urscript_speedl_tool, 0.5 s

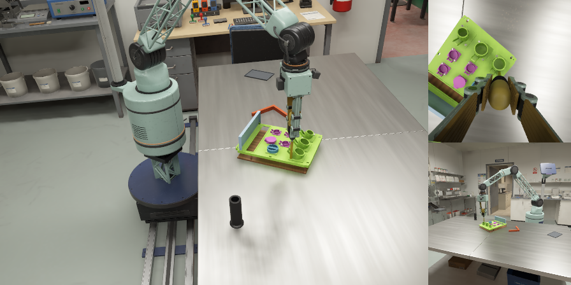R 224 764 1157, 0 100 1, 8 1 -100, 34. Base. Camera 1708, -5 57 82, 100 9 0

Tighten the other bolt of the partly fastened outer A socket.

speedl(in_tool([0.000, 0.000, 0.000, 0.00, 0.00, 0.00]), a=5)
rq_move(219)
set_base([0.000, 0.000, 0.000])
